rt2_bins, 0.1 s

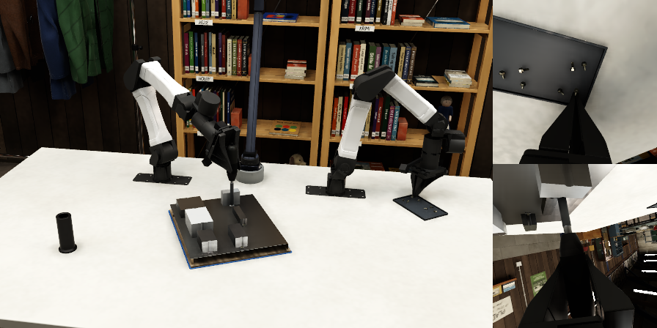R 268 -16 155, 54 73 -43, -80 60 0, 33. L 70 558 20, 1 0 -100, -80 -59 -1, 1. Camera 1689 208 791, -91 -12 -40, -14 99 2

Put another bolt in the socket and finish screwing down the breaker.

0 128 128 128 128 128 128 178 128 128 130 128 128 128 255
